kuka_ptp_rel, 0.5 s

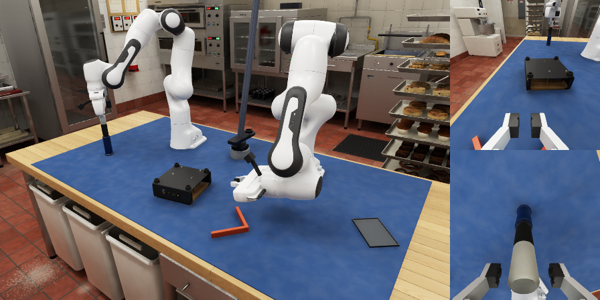R joints -26 -14 -12 153 -4 42 3, 377 -603 213, -2 1 -100, -61 -79 0, 55. L joints -35 16 14 145 74 81 20, 468 315 163, 18 -97 -17, -98 -18 0, 13. Camera 1257 891 717, -72 -57 -40, -61 79 -3

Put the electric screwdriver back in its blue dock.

R: PTP_REL {A1 -0.08, A2 -5.44, A3 0.66, A4 -3.34, A5 -0.46, A6 8.75, A7 0.68}
